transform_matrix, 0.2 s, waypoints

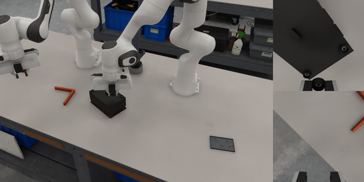R 615 -336 1018, -1 0 -100, -76 65 0, 33. L 432 64 900, 0 0 -100, -46 89 0, 17. Camera 1274 567 1697, -71 -31 -63, -41 91 1
right matrix: -0.647 -0.762 -0.005 0.615 -0.762 0.647 0.000 -0.336 0.004 0.004 -1.000 1.018; gripper: 0.033
left matrix: -0.890 -0.455 0.003 0.432 -0.455 0.890 0.002 0.064 -0.004 0.001 -1.000 0.900; gripper: 0.017

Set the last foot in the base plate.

right matrix: -0.647 -0.762 -0.005 0.615 -0.762 0.647 0.000 -0.336 0.003 0.003 -1.000 1.019
left matrix: -0.906 -0.423 -0.005 0.396 -0.423 0.906 -0.002 0.023 0.006 0.000 -1.000 0.898; gripper: 0.000
